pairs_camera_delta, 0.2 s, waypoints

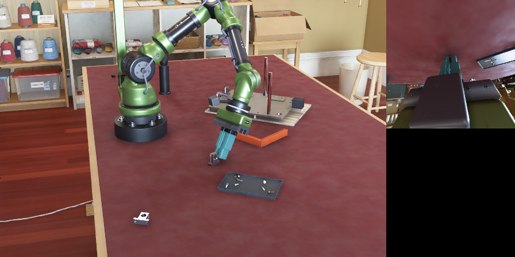R 78 71 1428, -34 94 2, 68 27 -68, 6. Camera 617, -1 -93 -37

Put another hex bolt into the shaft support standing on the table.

position x=+0 y=+1 z=+0 grip=-2
